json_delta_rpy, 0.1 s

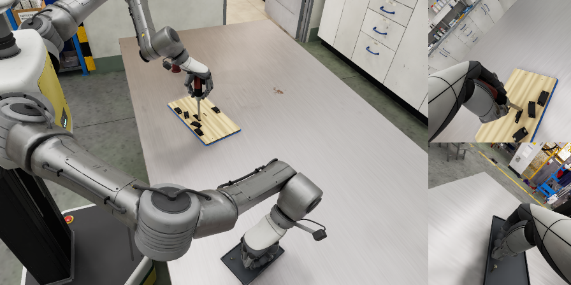R 557 -507 6, 1 -3 -100, -99 -11 -1, 0, tips 19 44 122, 20 57 123, 7 47 80, -11 43 71. L 573 120 130, -3 3 -100, -96 26 4, 19, tips 15 -30 134, 26 -66 134, 8 -66 135, -11 -47 60. Base. Camera 327 -848 794, 22 70 -67, 95 -30 0

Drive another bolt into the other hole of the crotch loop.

{"right": {"thumb": {"thumb_x": 0.1, "thumb_y": 1.6, "thumb_z": -1.0}, "index": {"index_x": -0.1, "index_y": -1.5, "index_z": -1.1}, "middle": {"middle_x": 0.0, "middle_y": 0.0, "middle_z": -2.0}, "ring": {"ring_x": 0.0, "ring_y": 0.0, "ring_z": -2.0}}, "left": {"position": {"x": -1.8, "y": 0.6, "z": -0.3}, "grip": 0.04}}
